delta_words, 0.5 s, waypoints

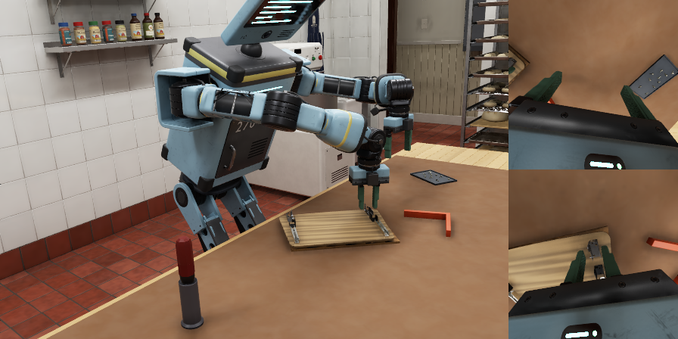R 318 548 1387, -1 100 3, 100 1 6, 31. L 466 440 1593, 0 100 0, 74 0 67, 109. Base. Camera 1352, -2 29 96, 100 6 0

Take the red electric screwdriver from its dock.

R up 6 tipaway 0 L right 0
